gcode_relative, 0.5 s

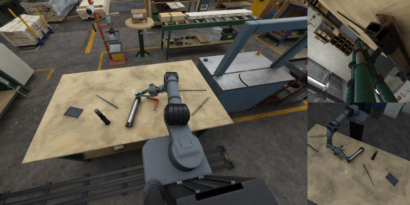R 640 206 90, 11 95 -29, -8 -28 -96, 9. Base. Camera 10 156 867, 55 -10 -83, -18 -98 0

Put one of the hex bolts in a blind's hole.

G91 G1 X-0.4 Y-2.1 Z-7.4 A0.0 B0.0 C0.0 S8.2
